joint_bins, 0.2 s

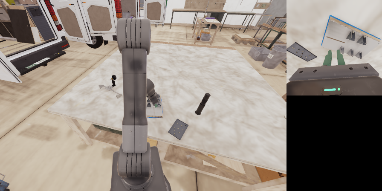R joints 9 39 113 -44 26 104, 466 -179 105, 10 -33 -94, 96 29 0, 16. Torso joints 449. Base. Camera -87 -11 735, 73 -10 -68, -13 -99 0

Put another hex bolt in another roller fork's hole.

145 123 118 196 133 27 38 128 128 128 128
